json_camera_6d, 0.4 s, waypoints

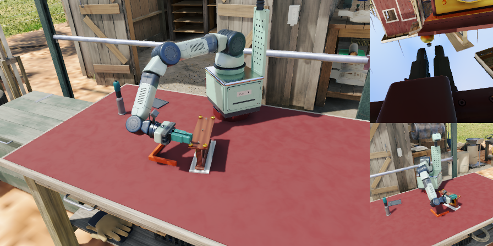R 13 58 1095, 92 21 -32, 38 -48 79, 12. Camera 760, -7 -86 -50
{"arm": {"position": [0.013, 0.058, 1.095], "rotation": [-0.010, 0.850, 0.527, 0.382, -0.484, 0.787], "gripper": 0.012}}

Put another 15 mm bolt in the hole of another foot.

{"arm": {"position": [-0.027, 0.033, 1.107], "rotation": [-0.071, 0.825, 0.560, 0.404, -0.490, 0.773], "gripper": 0.017}}
